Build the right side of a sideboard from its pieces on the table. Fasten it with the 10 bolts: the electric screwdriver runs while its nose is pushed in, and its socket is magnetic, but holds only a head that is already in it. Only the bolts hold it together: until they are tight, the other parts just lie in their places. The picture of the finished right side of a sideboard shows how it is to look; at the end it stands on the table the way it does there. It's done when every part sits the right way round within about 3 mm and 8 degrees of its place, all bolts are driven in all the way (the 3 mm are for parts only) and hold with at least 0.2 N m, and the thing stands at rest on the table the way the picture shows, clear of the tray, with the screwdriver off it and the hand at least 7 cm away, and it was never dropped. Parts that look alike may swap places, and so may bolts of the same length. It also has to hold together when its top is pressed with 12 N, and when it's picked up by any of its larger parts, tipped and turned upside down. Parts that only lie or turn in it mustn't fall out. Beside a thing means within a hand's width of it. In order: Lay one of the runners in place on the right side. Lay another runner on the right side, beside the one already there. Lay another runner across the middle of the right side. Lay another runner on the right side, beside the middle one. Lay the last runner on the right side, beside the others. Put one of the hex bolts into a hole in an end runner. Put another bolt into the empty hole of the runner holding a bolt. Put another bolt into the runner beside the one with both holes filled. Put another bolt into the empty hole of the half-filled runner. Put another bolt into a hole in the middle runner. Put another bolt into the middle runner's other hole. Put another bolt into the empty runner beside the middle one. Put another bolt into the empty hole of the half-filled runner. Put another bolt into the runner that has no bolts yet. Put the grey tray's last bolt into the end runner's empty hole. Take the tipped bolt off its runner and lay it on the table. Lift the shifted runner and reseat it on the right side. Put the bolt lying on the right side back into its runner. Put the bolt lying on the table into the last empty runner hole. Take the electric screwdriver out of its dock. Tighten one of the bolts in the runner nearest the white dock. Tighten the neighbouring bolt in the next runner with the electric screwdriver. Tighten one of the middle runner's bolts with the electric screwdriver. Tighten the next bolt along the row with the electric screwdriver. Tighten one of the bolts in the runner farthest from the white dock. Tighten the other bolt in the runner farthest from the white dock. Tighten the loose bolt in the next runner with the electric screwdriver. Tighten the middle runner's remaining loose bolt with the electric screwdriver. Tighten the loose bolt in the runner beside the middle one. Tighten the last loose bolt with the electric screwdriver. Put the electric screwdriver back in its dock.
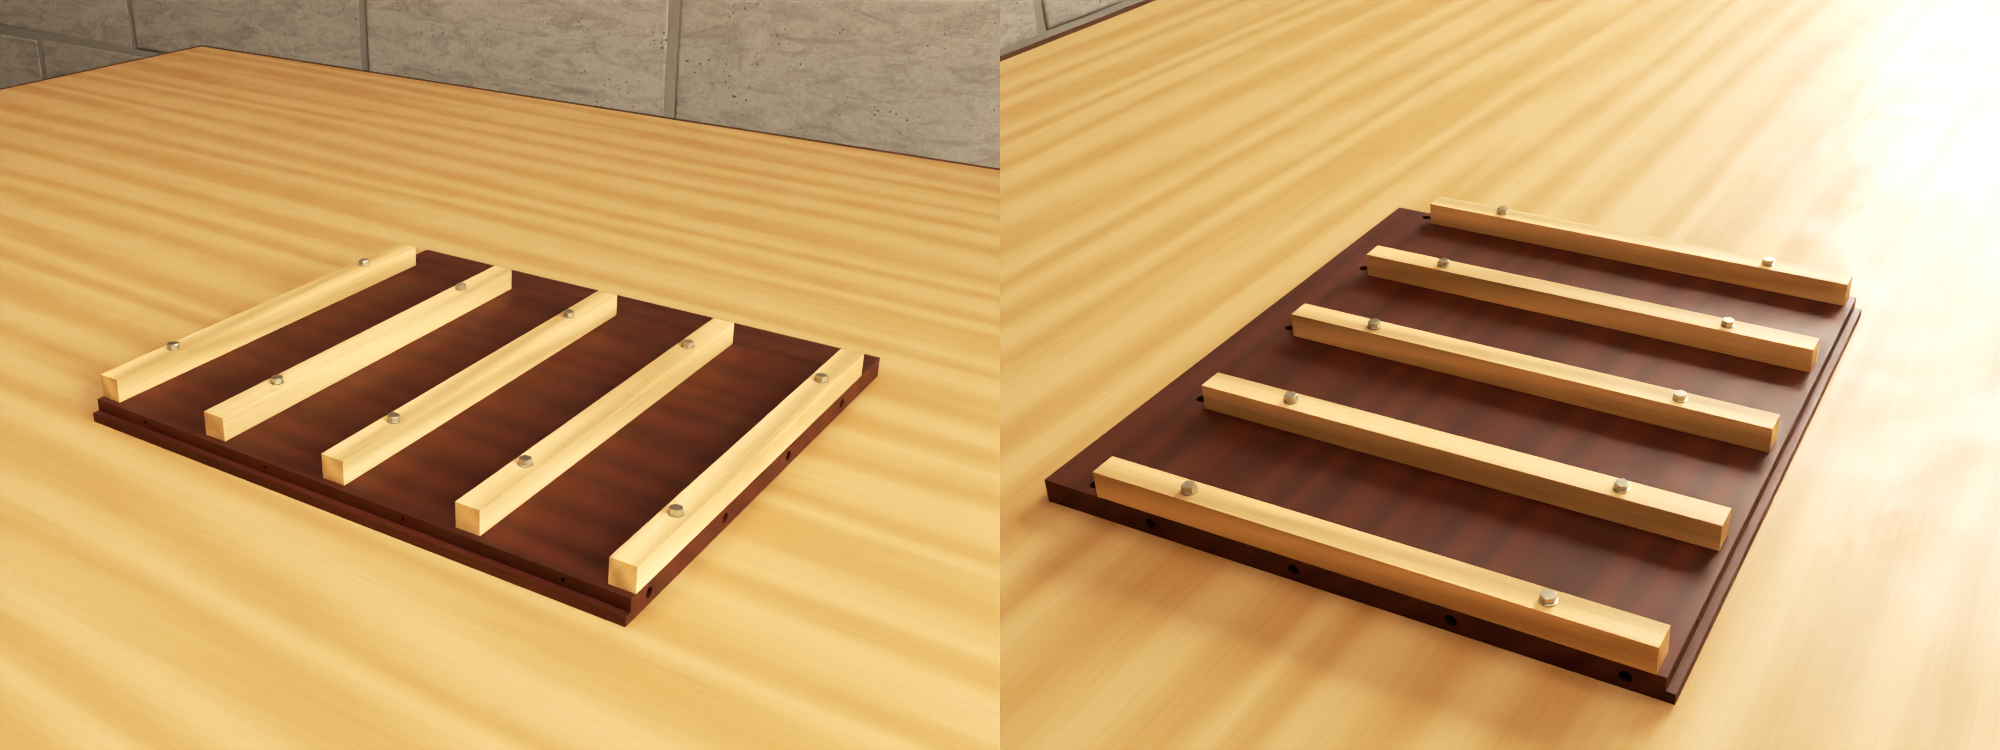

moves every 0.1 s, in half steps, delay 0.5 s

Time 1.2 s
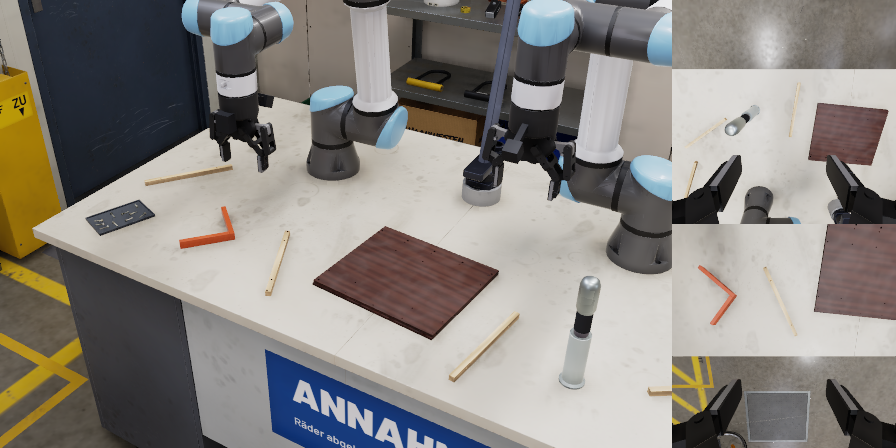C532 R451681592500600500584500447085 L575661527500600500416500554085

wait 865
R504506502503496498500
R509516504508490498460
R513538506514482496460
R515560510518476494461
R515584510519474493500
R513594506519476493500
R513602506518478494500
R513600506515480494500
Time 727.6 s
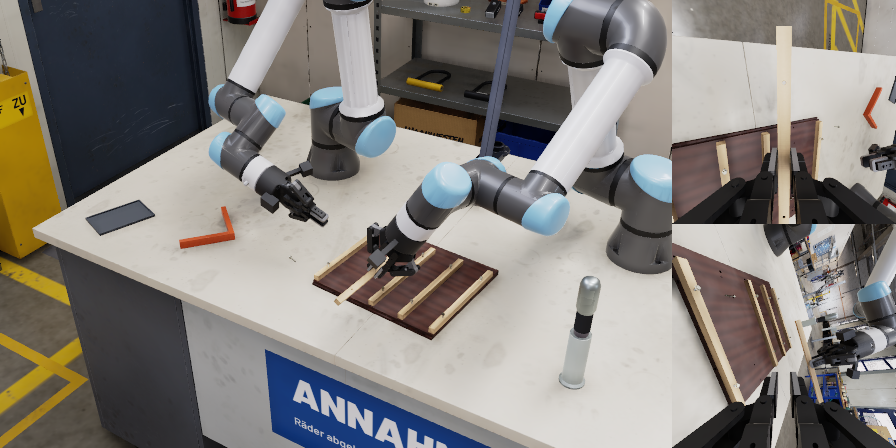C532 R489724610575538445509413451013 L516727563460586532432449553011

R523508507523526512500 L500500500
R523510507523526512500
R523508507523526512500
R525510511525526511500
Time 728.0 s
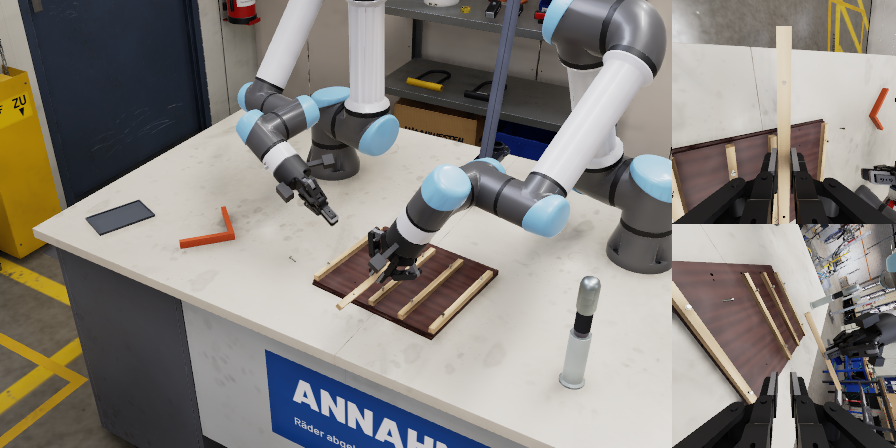C532 R494725611559555441505424435013 L517727562461587531432450553011

R525510511525524511500
R527508510525524511500
R527508510525524511500
R527508510526526512500
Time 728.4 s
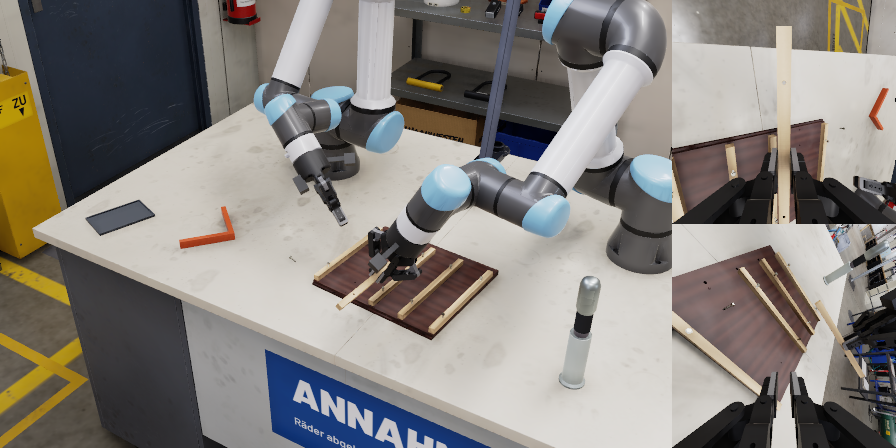C532 R500727613542570443497438422013 L517727562461587531432450553011

R527510510524526513500
R527512510523524512500
R524512509525524511500
R524512509525524511500
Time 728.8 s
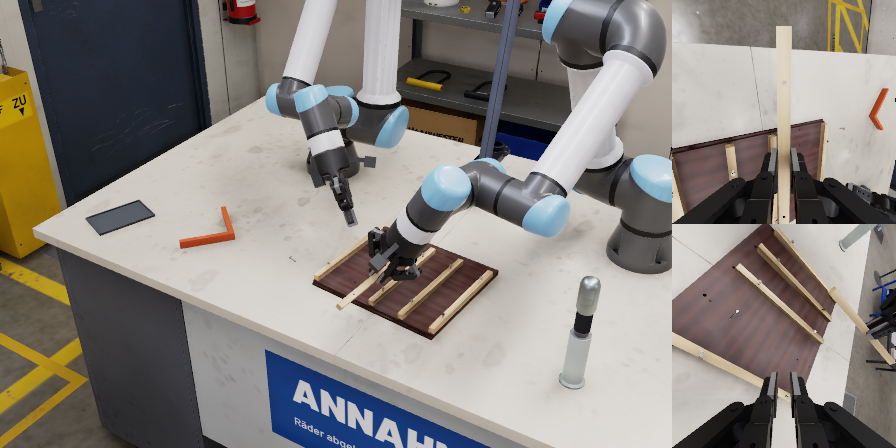C532 R505729615526583451485453413013 L517727562461587531432450553011

R525512511525524511500
R526514512525524511500
R526514512523524512500
R526516512525524511500
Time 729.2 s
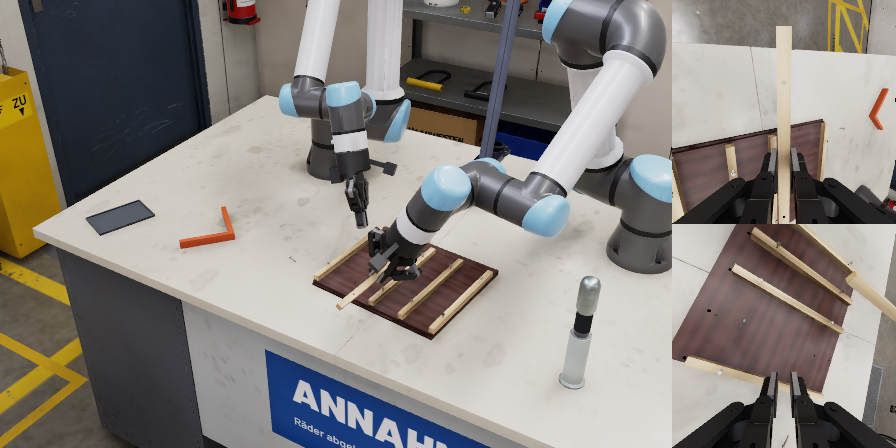C532 R511732617510593464471468410013 L517727562461587531432450553011

R528516511525526511500
R528516511525526511500
R528516511525524511500
R527518510525524511500
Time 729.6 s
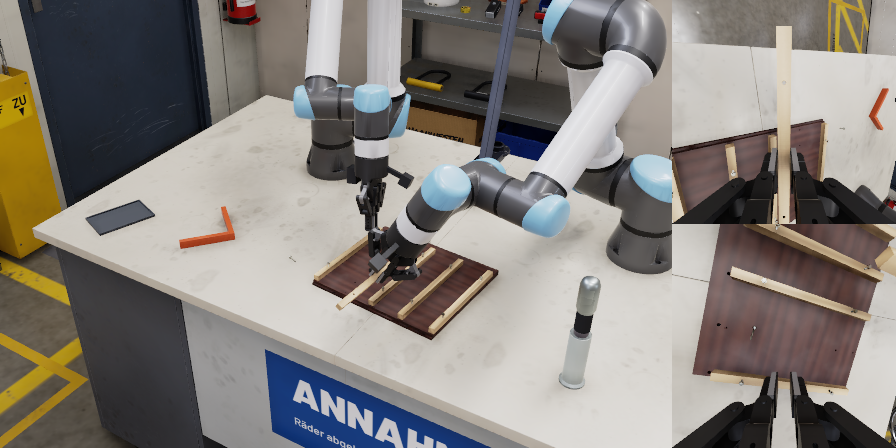C532 R517735619497598481457481412013 L517727562461587531432450553011

R523518507521520508500
R516514507515514505500
R508508505509510504500
R503502501
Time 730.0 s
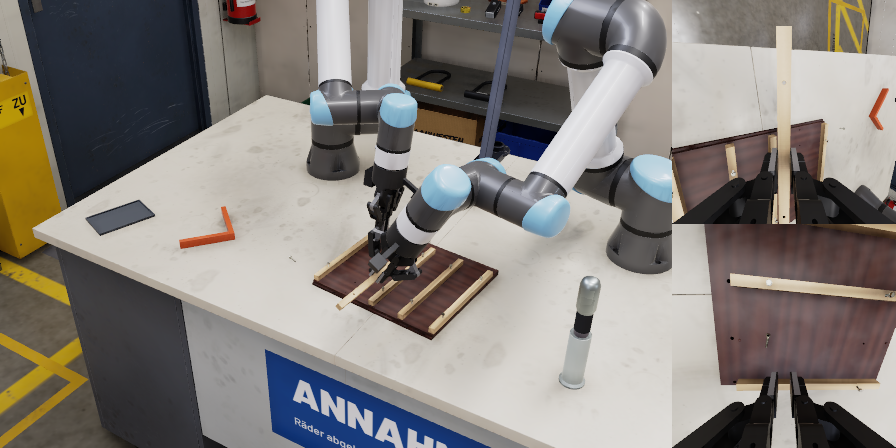C532 R523738622486599501441493419013 L517727562461587531432450553011

hold
hold
hold
hold
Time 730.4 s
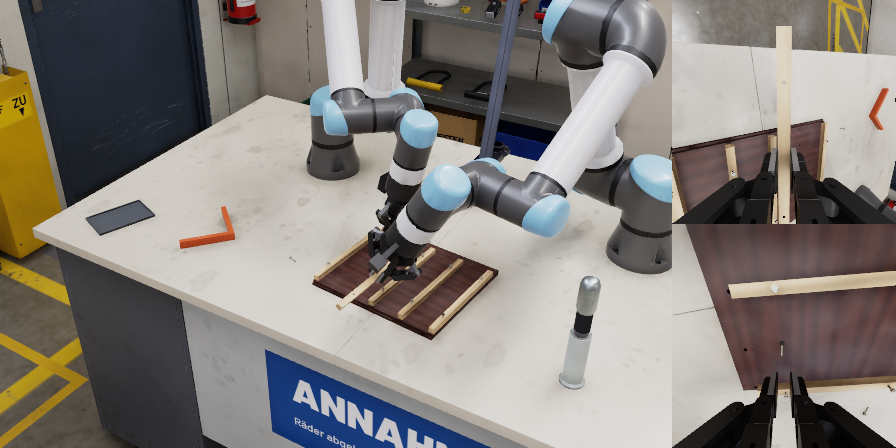C532 R527742624481597517431499427013 L517727562461587531432450553011

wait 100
R502502499504500502500
R503506498507500508500
R508512493513498513500
R511518491518496519500
R512520488519498521500
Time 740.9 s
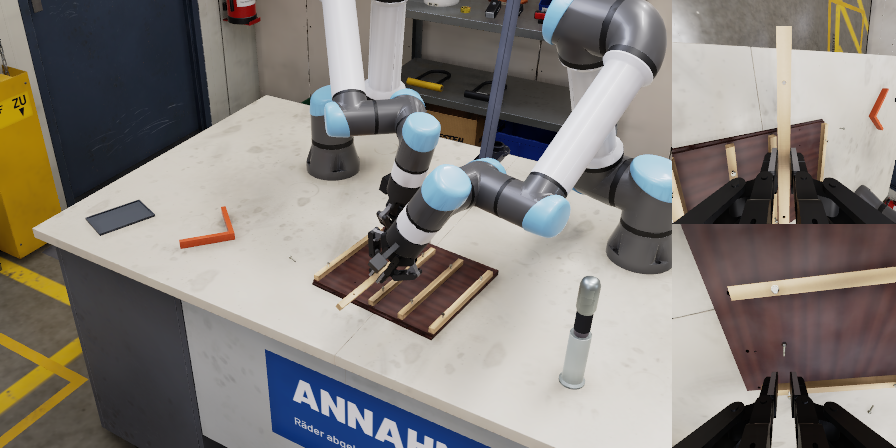C532 R527742624481597518430500428013 L517727562461587531432450553011

R512520488518498519500
R509518492514498515500
R504516495508500509500
R502514496505500504500
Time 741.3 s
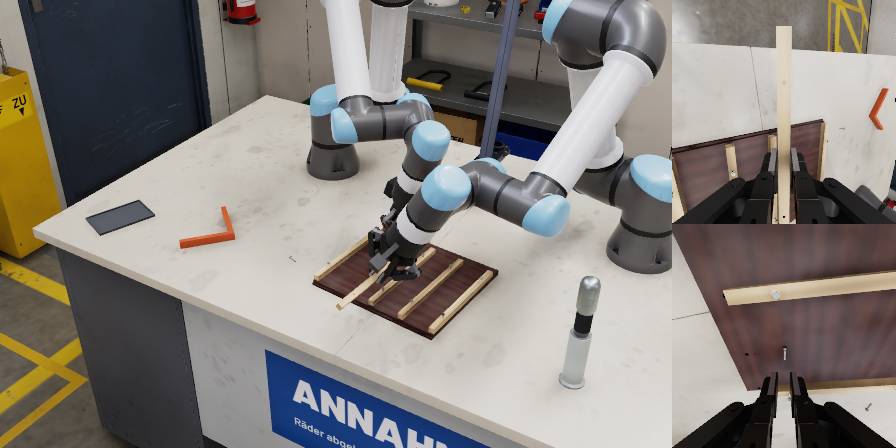C532 R529744622472592526431500427013 L517727562461587531432450553011

R501512497
R500508500
R500504500
hold
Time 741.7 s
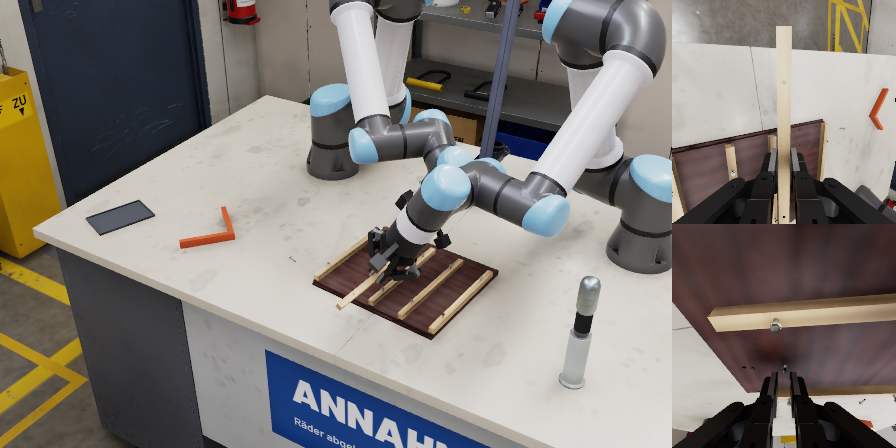C532 R530748621462585535432500427013 L517727562461587531432450553011

R500504500500500500493
R500504500500500500493
R500504500499500498493
hold
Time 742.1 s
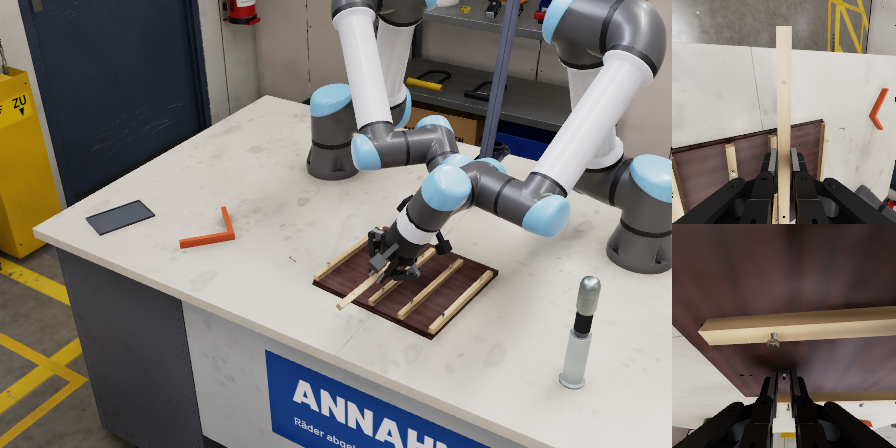C532 R531750620461585536432500427013 L517727562461587531432450553011

hold
hold
hold
hold
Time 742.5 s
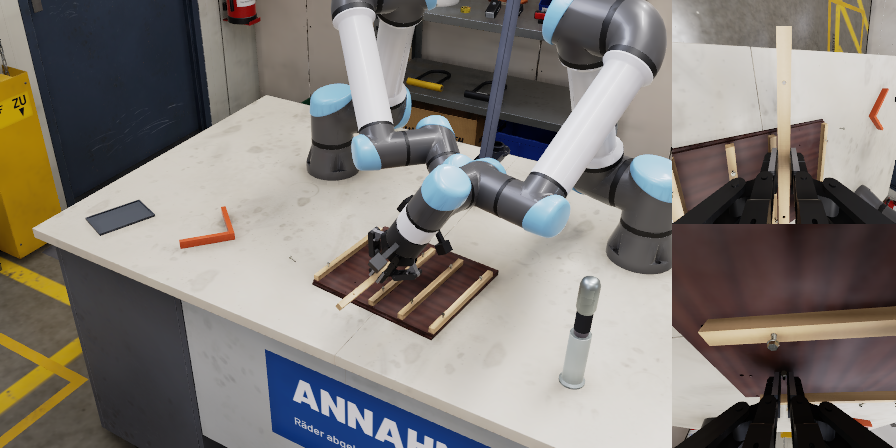C532 R531750620461585536432500427006 L517727562461587531432450553011

hold
hold
hold
hold
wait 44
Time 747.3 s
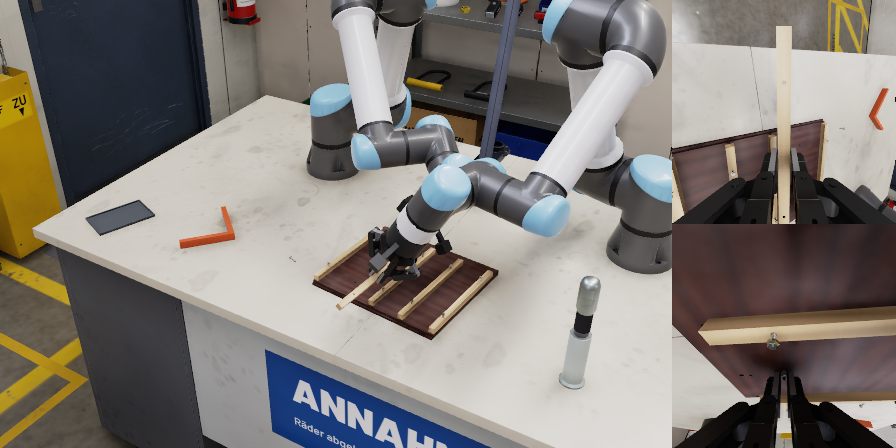C532 R531750620461585536432500427006 L517727562461587531432450553011

hold
hold
hold
hold
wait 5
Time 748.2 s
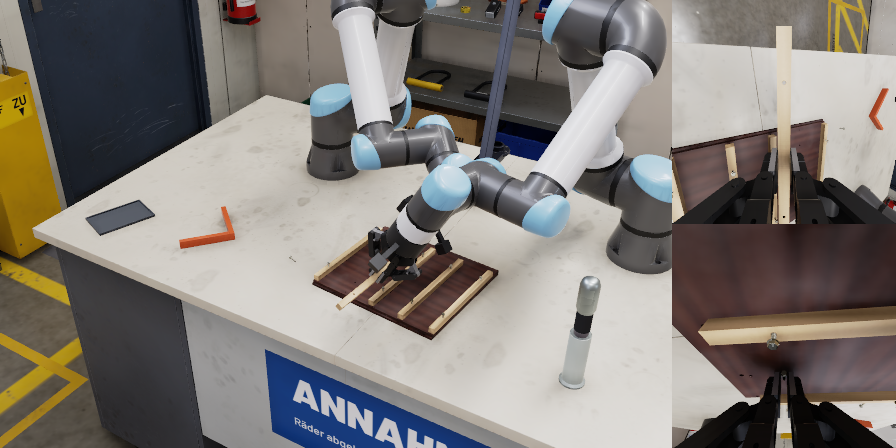C532 R531750620461585536432500427006 L517727562461587531432450553011

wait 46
R498498501
R498490501
R498474501
R500456500499500498500
R495452503493500492500
R488458503488498484500
R480468505484496477500
R475478505480496475500
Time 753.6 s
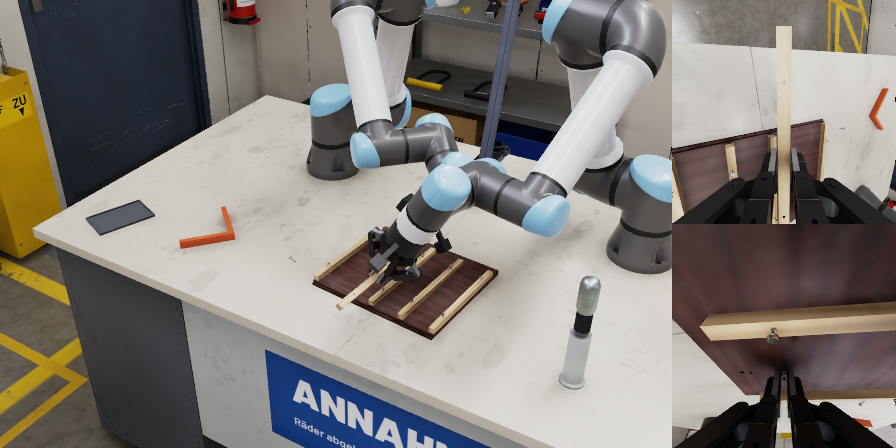C532 R530747620461585536432500427006 L517727562461587531432450553011

R473482505478498471500
R471486506477498469500
R473488505475496470500
R473492505475496470500
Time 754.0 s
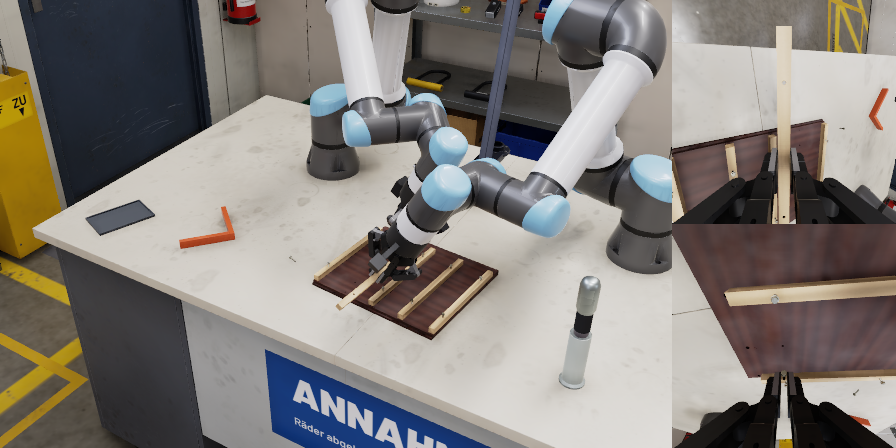C532 R528738621470591528433501426006 L517727562461587531432450553011

R473494505478496471500 L501500509498500497500
R474496506477496469500 L504500526495500491500
R474496506475496470500 L506500552489500486500
R472498507476498472500 L508504579482500478500
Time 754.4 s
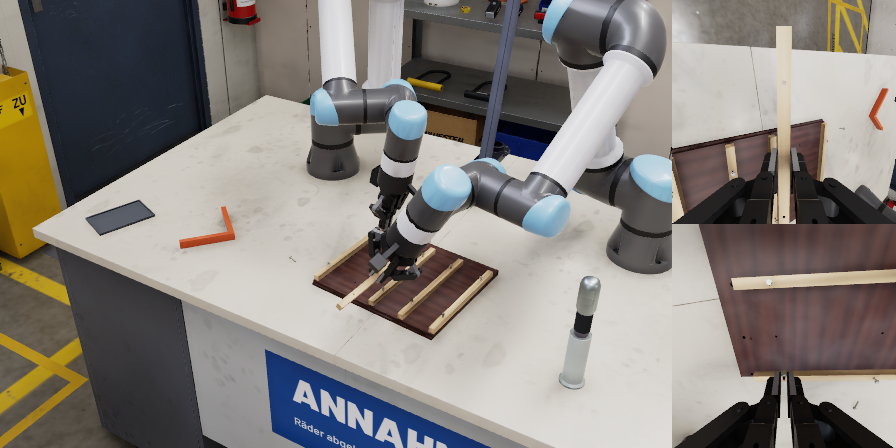C532 R522735622491599511436503424006 L517727562460587531432450553011

R472500507478498471500 L510510594476500472500
R474500506478496471500 L513516600475500470500
R474502506477496469500 L514520601477500469500
R473506509477496469500 L512526598478500471500
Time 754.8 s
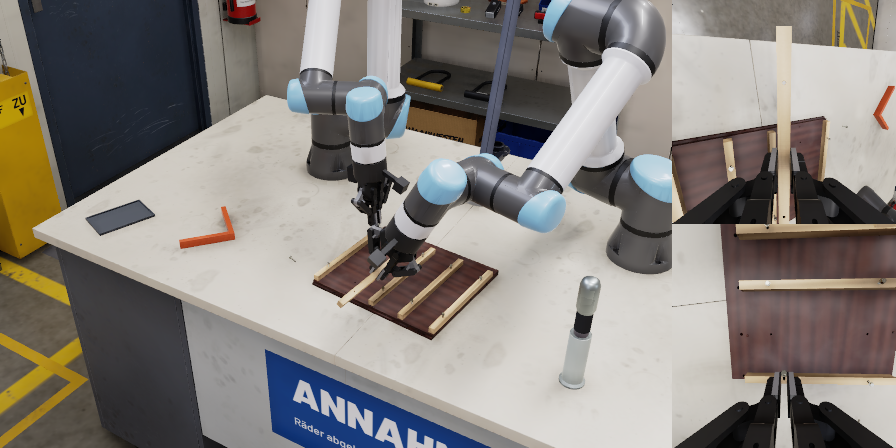C532 R516734624514599493439503421006 L517727568466590528429456555011

R473508509476496472500 L507526582481500476500
R473510509478496471500 L505518560487500482500
R473512509480496470500 L503510533494500490500
R473514509478498471500
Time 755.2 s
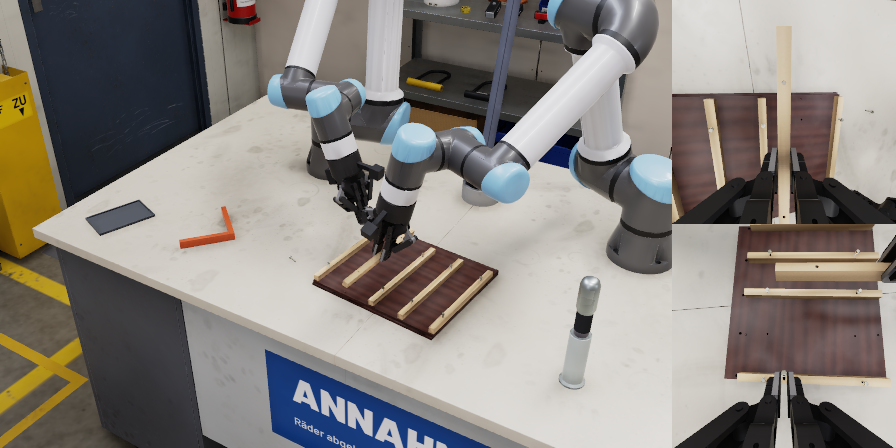C532 R510734625536591477441503419006 L520731589486598511422482560011

R476514507480498475500 L499500503
R481512504487498482500
R489506502494498490500
hold
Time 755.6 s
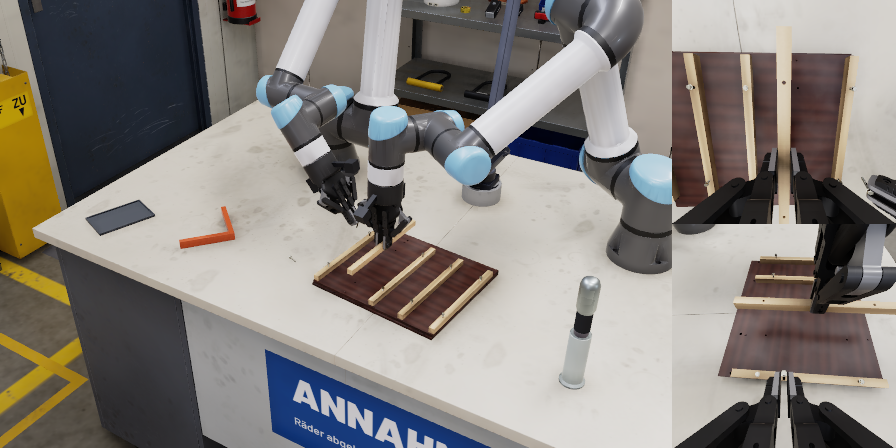C532 R504736627555575464445501417006 L521735603500600500421499561011

R500502500500500500500 L500500500
hold
hold
hold
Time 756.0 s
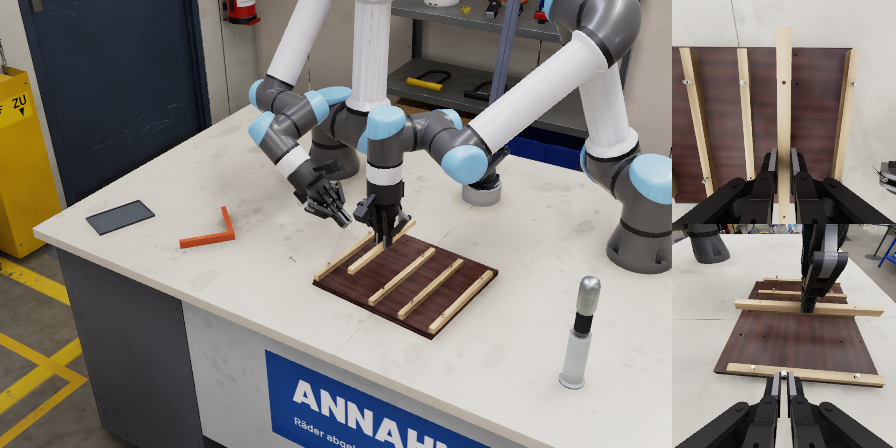C532 R500738628566562457445500416006 L521735603500600501421499561011

hold
hold
hold
hold
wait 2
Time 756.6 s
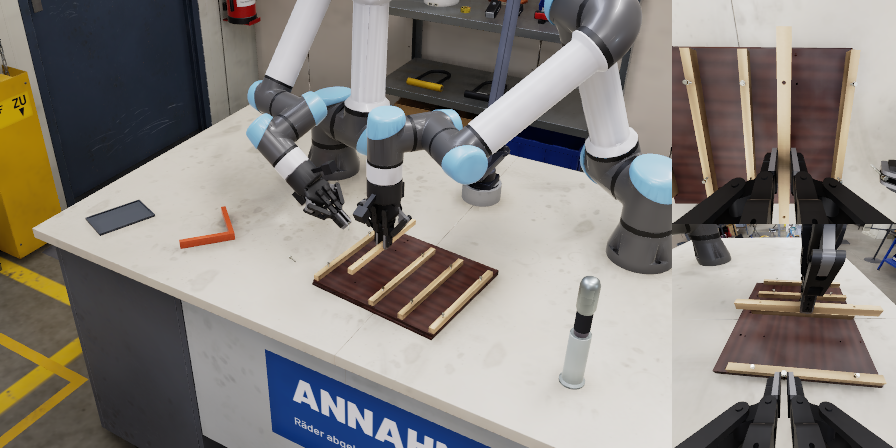C532 R500738628566562457445500416006 L521735603500600501421499561011

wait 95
L498502501
L495506503
L492512507
L489524509
L487536510
L489540509500502500500
L491534508
L496526505
L497516502
